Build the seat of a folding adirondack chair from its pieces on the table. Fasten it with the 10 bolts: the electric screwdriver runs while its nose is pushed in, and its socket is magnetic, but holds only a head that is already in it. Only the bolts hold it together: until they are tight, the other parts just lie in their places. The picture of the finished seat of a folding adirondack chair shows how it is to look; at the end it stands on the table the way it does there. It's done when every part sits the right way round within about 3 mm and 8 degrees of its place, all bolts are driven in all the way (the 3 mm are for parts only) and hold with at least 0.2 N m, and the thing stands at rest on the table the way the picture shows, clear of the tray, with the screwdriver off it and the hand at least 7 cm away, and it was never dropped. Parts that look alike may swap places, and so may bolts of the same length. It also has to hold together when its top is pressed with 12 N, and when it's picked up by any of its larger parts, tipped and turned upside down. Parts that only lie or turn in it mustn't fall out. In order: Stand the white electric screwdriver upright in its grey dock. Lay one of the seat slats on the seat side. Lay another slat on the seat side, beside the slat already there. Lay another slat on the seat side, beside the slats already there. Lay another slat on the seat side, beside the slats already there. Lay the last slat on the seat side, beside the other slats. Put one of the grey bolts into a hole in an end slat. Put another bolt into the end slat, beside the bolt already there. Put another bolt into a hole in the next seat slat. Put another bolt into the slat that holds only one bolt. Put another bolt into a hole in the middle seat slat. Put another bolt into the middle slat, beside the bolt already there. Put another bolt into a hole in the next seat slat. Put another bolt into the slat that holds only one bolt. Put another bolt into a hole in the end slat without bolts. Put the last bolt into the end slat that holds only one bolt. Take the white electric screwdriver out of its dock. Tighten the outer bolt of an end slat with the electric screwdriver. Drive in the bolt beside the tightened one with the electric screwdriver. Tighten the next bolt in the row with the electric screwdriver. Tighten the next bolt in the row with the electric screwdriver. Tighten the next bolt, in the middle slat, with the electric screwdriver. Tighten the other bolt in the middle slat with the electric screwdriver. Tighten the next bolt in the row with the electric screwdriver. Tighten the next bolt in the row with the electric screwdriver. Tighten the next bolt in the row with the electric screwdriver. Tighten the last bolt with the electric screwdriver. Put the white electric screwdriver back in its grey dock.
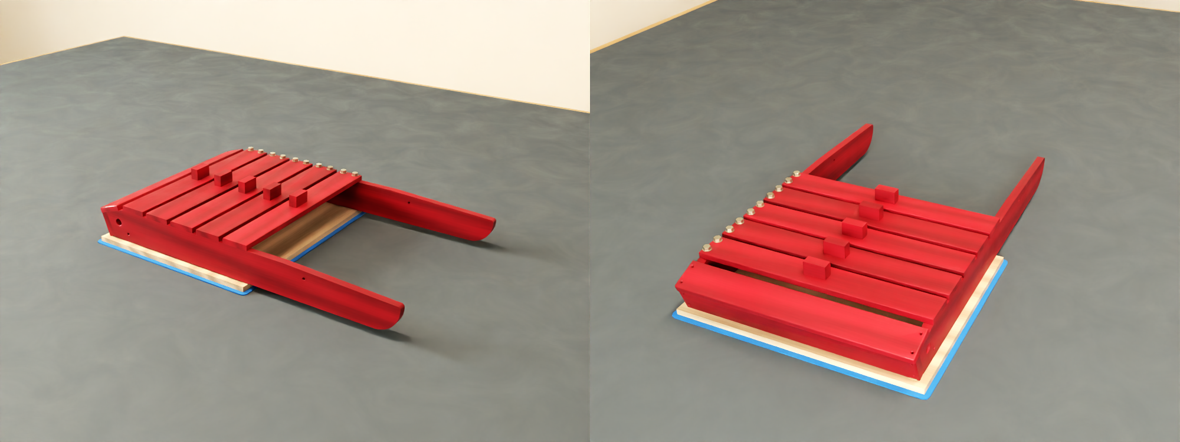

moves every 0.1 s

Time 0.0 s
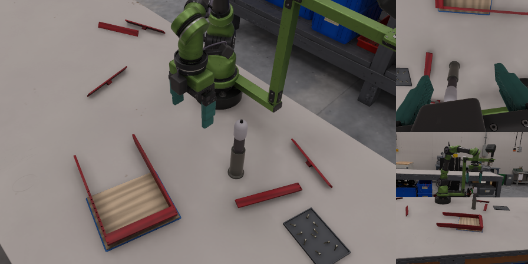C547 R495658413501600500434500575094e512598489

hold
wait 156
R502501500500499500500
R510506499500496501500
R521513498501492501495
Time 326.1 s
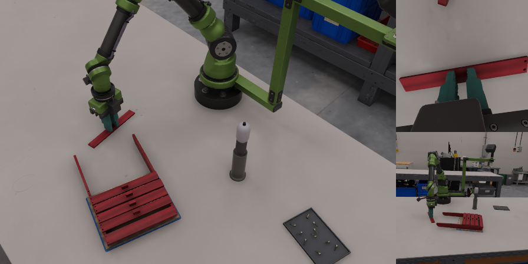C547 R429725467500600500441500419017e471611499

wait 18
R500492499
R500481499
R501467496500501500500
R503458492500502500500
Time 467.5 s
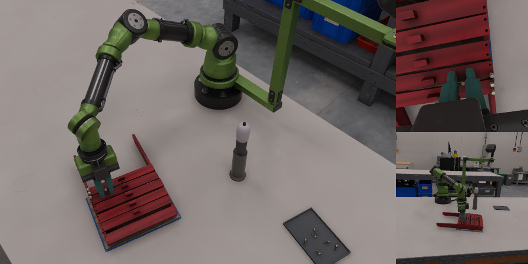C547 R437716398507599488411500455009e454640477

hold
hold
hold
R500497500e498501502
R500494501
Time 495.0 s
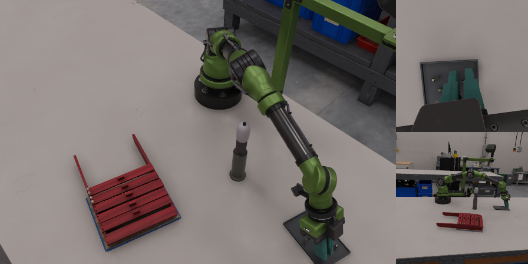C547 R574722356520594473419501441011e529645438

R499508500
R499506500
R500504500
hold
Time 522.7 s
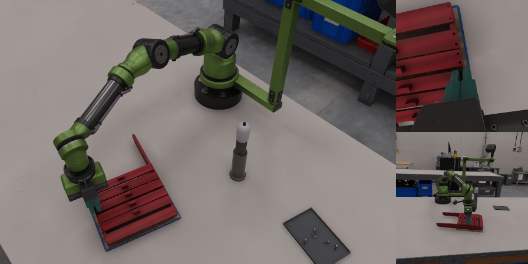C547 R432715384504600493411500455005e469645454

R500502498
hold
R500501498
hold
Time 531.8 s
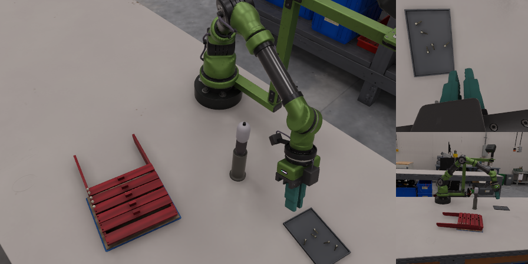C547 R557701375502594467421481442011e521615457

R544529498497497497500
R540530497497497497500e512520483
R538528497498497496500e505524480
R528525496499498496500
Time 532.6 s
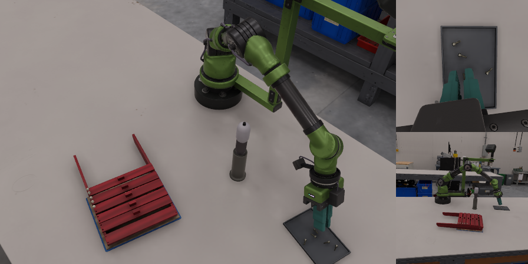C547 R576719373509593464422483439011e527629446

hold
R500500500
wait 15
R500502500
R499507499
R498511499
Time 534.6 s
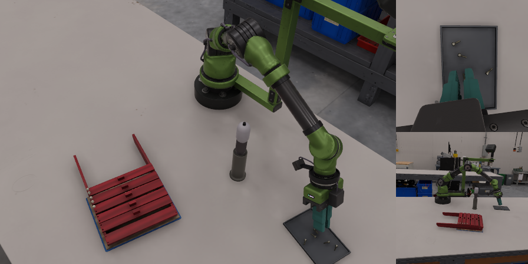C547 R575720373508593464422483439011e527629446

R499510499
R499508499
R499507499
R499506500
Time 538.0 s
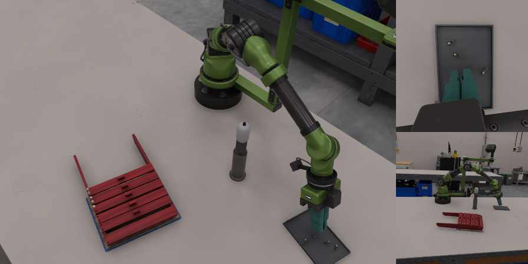C547 R573718372508593464421483440006e526629446

R471465502501511500500
R466464503501513499500
R464465504501513499500
R461467506501514499500
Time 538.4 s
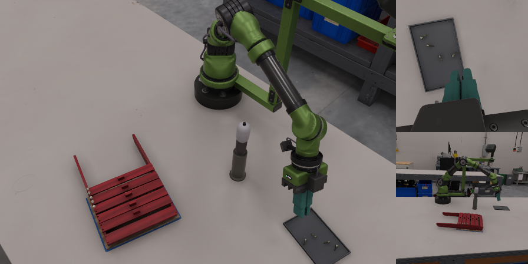C547 R558702374502593463411485456006e520619454

R458468507501515500500
R457469506501516500500
R457471505501516499500
R455475504501516499500
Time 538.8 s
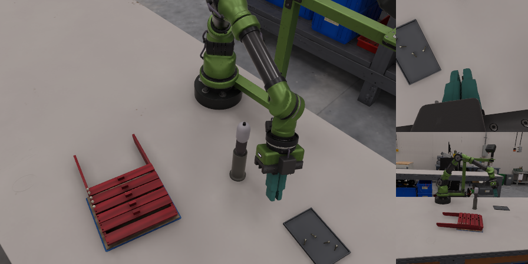C547 R539689377495593465403487478006e514610463

R453480504501517499500
R450487505500518499500
R447494507500519499500
R446496509500520498500
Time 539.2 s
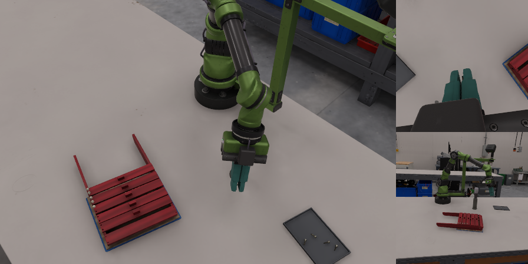C547 R517685379488594468401489505006e510607469

R446494509500520498500
R446495509500519499500
R446496509500519499500e487498507
R446499510499520498500
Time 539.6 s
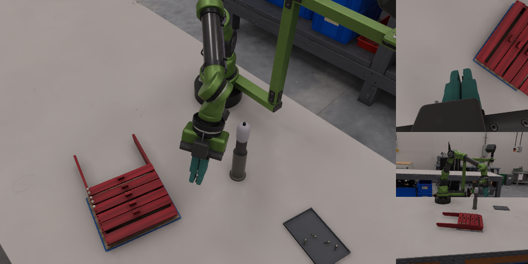C547 R494682383481594472406492534006e505605473

R446502509499520498500
R447506508499519499500
R449509507499519499500
R450511507499519499500
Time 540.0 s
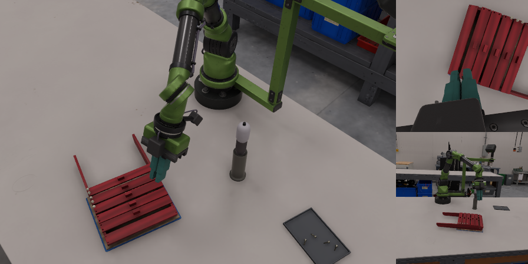C547 R471685387476594476420495560006e500606473

R450514508498519499500
R451517508498518499500
R454521506498517499500
R458527504498516499500
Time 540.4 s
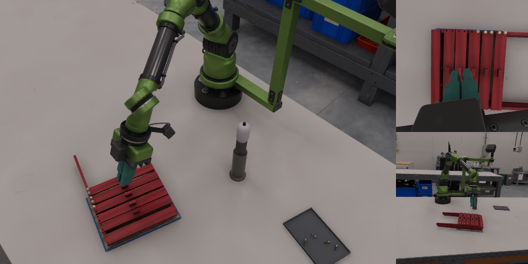C547 R451694390472594481439498579006e493611469

R462532504498515499500
R465530505498513499500
R471527505499511500500
R483524503
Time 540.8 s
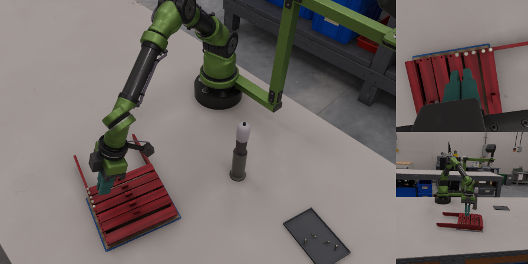C547 R437707392470594485454500589006e486618463

R495521500
R500512500
R501504500
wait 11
R500501500
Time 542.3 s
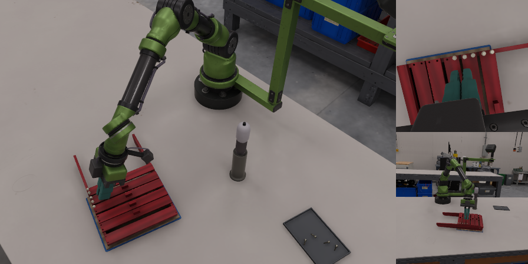C547 R437711392470594485454500589006e485620462

R500506500
R500510500
R500509500
R500506500499500500515
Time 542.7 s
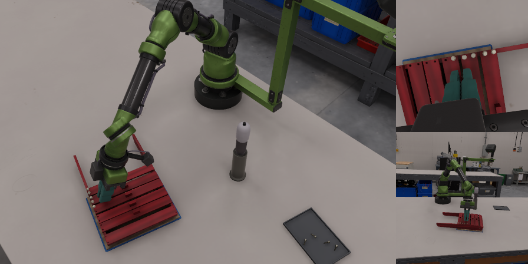C547 R436714392470594485454500589006e485621461

R499503499499501500508
R499499499500500500500
R500494498501497499500
R500491498501491499500
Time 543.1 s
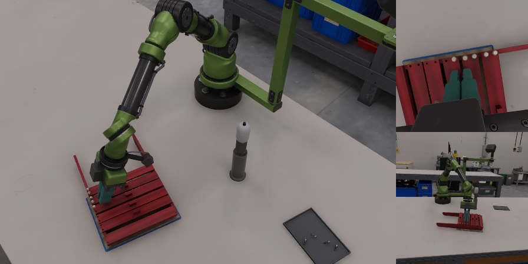C547 R436714391471594484453500588006e484622461

R501494498503481499500
R502498498504471499500
R503501498505464499500
R503501498505461498500
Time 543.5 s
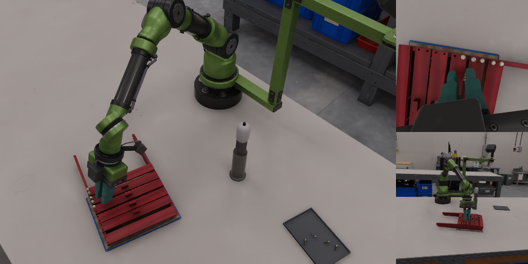C547 R437712390479596479423497564014e479622465

R502501498506460498500
R502501499506460498500
R503501499506460498500
R503500499505461498500e482517502
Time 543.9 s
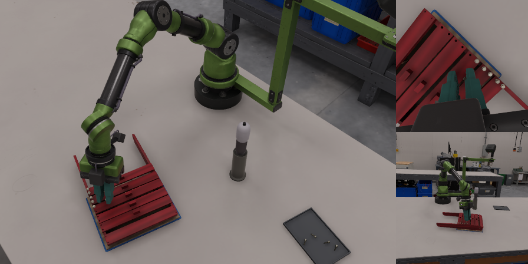C547 R438713390495598480400497509014e470627467

R503500499505462499500
R502500500504467499500
R502500500504475499500
R501500501503483499500
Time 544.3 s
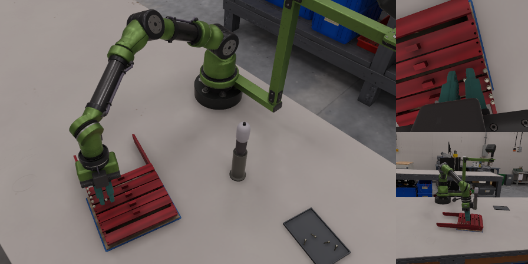C547 R439712390505599486408500462014e466633466

R501500500501491499500
hold
hold
hold
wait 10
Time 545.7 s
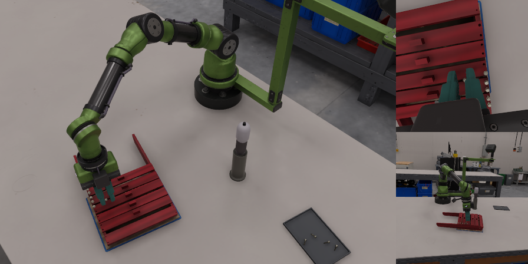C547 R439712390507599488411501455014e465635465

R499503501
R498506501
R498507501
R499505501
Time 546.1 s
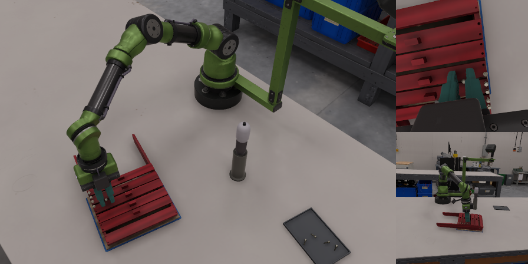C547 R439715390507599488411501455014e465635465

R500504501
R500503500
hold
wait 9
R499500500500500500486
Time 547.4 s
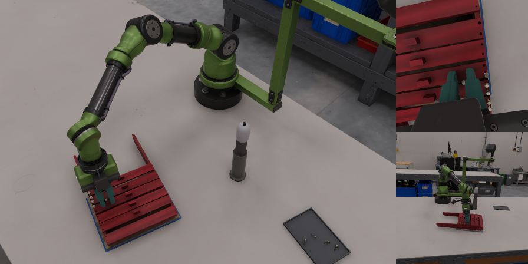C547 R439715390507599488411501455014e464636465

hold
hold
hold
hold
hold
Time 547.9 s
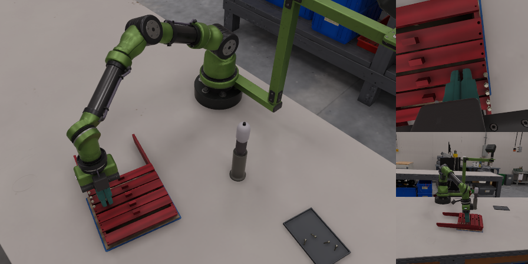C547 R438715390507599488411501455005e464636465

R501498500
R501495500
R500492499
R500491499
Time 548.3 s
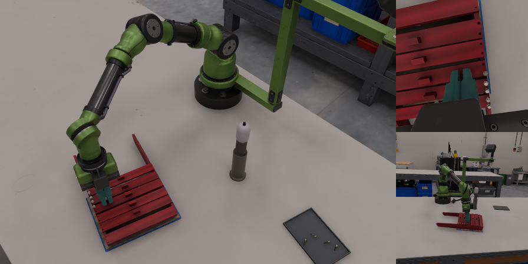C547 R439714390507599488411501455005e465635465

R501491500
R501491500
R497492494
R491493484
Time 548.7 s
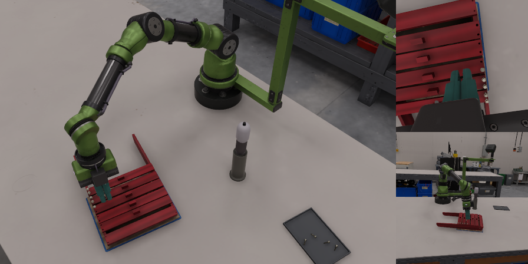C547 R438710389507599488411501455005e466635465

R490498481
R493503484
R495505491
R498503496
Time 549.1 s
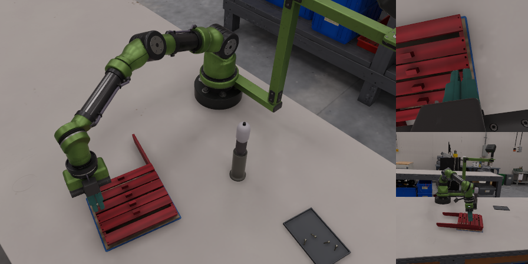C547 R435710383507599488411501455005e467643458

hold
hold
hold
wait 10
R499501499
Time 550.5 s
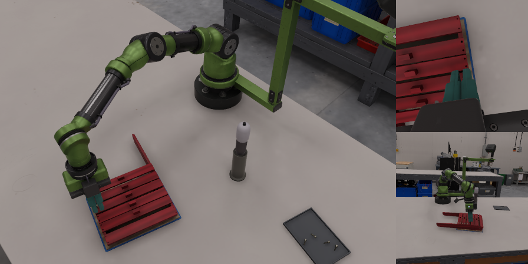C547 R435710382507599488411501455005e467643458

R497501498
R496502497
R497503498
R499503499
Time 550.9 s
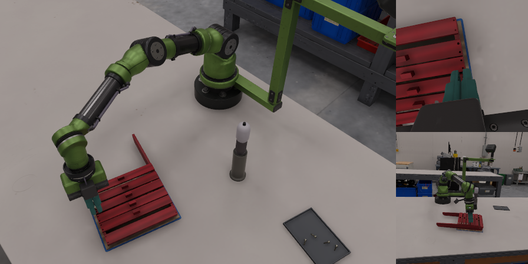C547 R434711381507599488411501455005e467646456

R499502500
R500502500
R500502500
R500502500
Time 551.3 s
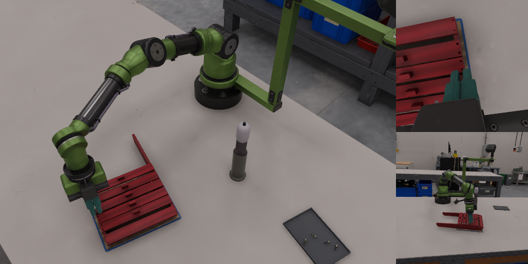C547 R434712381507599488411501455005e467646456

hold
R500502501
hold
R501501500
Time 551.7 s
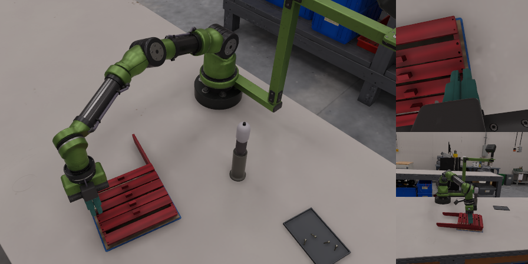C547 R434713381507599488411501455005e466646456

R500501500
hold
hold
hold
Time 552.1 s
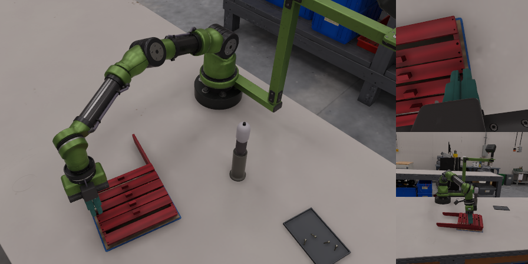C547 R434713381507599488411501455005e466646456

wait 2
R500501500
hold
R500502500
R500502500
R500502500
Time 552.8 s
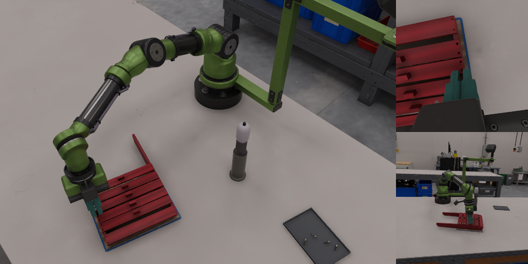C547 R434714381507599488411501455005e466647456

R500502500
R501503500
hold
R500502499
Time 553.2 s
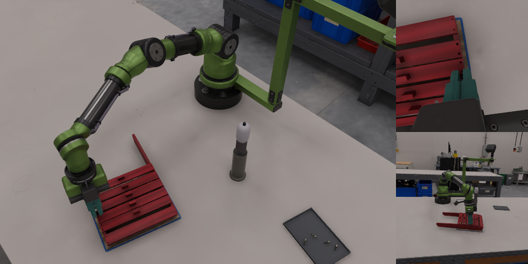C547 R434714381507599488411500455005e466646456

R499502499
R500501499
hold
hold
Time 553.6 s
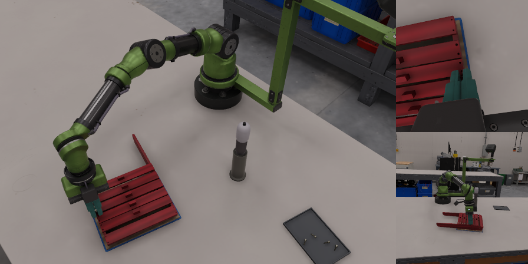C547 R433714381507599488411501455005e466647456

R501501499
R501502500
hold
R501502501500500500500
